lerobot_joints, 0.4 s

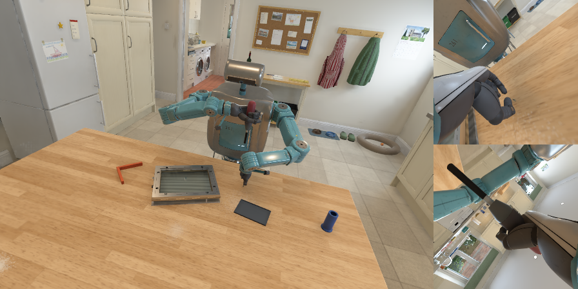R joints 99 22 -65 102 -57 24 62, 501 136 1156, 57 82 2, -82 56 7, 0, tips 35 63 103, 19 36 69, 5 35 69. L joints 88 25 -79 80 109 -103 -107, 471 121 789, 0 0 -100, 97 26 1, 4, tips 17 -33 106, 18 -61 108, 7 -43 74. Torso joints 170. Base. Camera 1406 153 1501, -86 -18 -48, -26 96 10
{"right_j1.pos": 99.2, "right_j2.pos": 21.9, "right_j3.pos": -64.7, "right_j4.pos": 102.5, "right_j5.pos": -56.6, "right_j6.pos": 23.9, "right_j7.pos": 62.0, "right_grip.pos": 0, "right_thumb_x.pos": 35.1, "right_thumb_y.pos": 62.6, "right_thumb_z.pos": 103.2, "right_index_x.pos": 19.5, "right_index_y.pos": 36.1, "right_index_z.pos": 69.4, "right_middle_x.pos": 5.4, "right_middle_y.pos": 35.2, "right_middle_z.pos": 68.6, "left_j1.pos": 88.1, "left_j2.pos": 24.8, "left_j3.pos": -79.0, "left_j4.pos": 80.1, "left_j5.pos": 109.3, "left_j6.pos": -103.2, "left_j7.pos": -107.0, "left_grip.pos": 4, "left_thumb_x.pos": 17.5, "left_thumb_y.pos": -33.4, "left_thumb_z.pos": 106.5, "left_index_x.pos": 18.1, "left_index_y.pos": -60.9, "left_index_z.pos": 107.6, "left_middle_x.pos": 6.5, "left_middle_y.pos": -43.4, "left_middle_z.pos": 74.1, "t1.pos": 170.1, "forward.pos": 0.0, "left.pos": 0.0, "turn_left.pos": 0.0}

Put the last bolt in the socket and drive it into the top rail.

{"right_j1.pos": 99.6, "right_j2.pos": 21.9, "right_j3.pos": -64.9, "right_j4.pos": 102.4, "right_j5.pos": -56.5, "right_j6.pos": 24.0, "right_j7.pos": 62.5, "right_grip.pos": 0, "right_thumb_x.pos": 34.2, "right_thumb_y.pos": 65.5, "right_thumb_z.pos": 102.3, "right_index_x.pos": 21.5, "right_index_y.pos": 47.1, "right_index_z.pos": 55.4, "right_middle_x.pos": 5.9, "right_middle_y.pos": 44.2, "right_middle_z.pos": 58.6, "left_j1.pos": 88.0, "left_j2.pos": 23.6, "left_j3.pos": -79.9, "left_j4.pos": 78.8, "left_j5.pos": 108.6, "left_j6.pos": -103.8, "left_j7.pos": -106.4, "left_grip.pos": 4, "left_thumb_x.pos": 17.5, "left_thumb_y.pos": -33.6, "left_thumb_z.pos": 106.9, "left_index_x.pos": 18.0, "left_index_y.pos": -60.9, "left_index_z.pos": 107.5, "left_middle_x.pos": 6.5, "left_middle_y.pos": -43.5, "left_middle_z.pos": 74.3, "t1.pos": 170.2, "forward.pos": 0.0, "left.pos": 0.0, "turn_left.pos": 0.0}
